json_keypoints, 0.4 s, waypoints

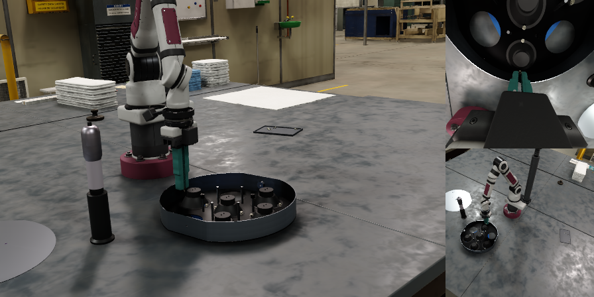R 273 -97 51, -2 -1 -100, 21 -98 0, 6. Camera 1169 -741 435, -73 63 -27, 66 75 -5
{"arm": {"points": [275.0, -95.7, 170.5, 269.8, -83.9, 50.5, 275.3, -109.5, 50.6]}}

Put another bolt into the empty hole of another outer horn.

{"arm": {"points": [270.7, -96.9, 149.6, 265.8, -86.4, 29.6, 270.7, -109.5, 29.7]}}
